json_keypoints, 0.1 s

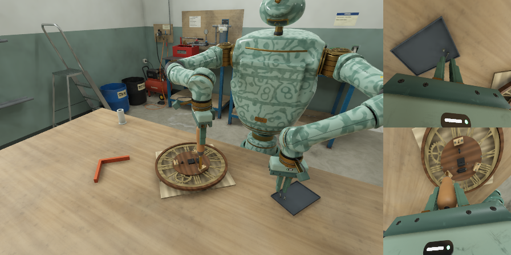R 545 -131 186, 0 0 -100, -75 -66 0, 34. L 491 168 36, 0 -1 -100, 33 -95 1, 12. Base. Camera 1099 160 578, -75 -45 -49, -51 86 -1
{"right": {"points": [545.0, -130.3, 306.2, 565.7, -112.7, 186.2, 525.2, -148.5, 186.2]}, "left": {"points": [490.5, 168.4, 155.9, 496.2, 152.6, 36.0, 485.8, 182.9, 35.8]}, "base": [0.0, 0.0, 0.000]}

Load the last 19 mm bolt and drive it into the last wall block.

{"right": {"points": [545.4, -130.5, 301.7, 561.8, -116.2, 181.6, 528.6, -145.5, 181.7]}, "left": {"points": [500.0, 172.9, 147.1, 504.4, 156.8, 27.2, 496.1, 187.7, 27.0]}, "base": [0.0, 0.1, 0.000]}
